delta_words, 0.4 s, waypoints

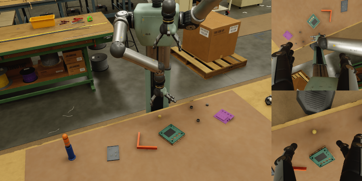R 129 1050 1267, 6 100 2, 99 -6 16, 113, tips 0 -67 145, 23 101 131, 0 64 147, -23 101 131. L 157 589 1225, 0 100 0, -99 0 15, 126, tips 0 76 145, 23 -74 147, 0 -74 147, -23 -74 147. Base. Camera 1190, -3 59 81, 100 5 0

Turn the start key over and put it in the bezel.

R down 80 away 1 tipaway 0 close 27t500511499i500503498m500483499r500503498 L right 0 B500500500
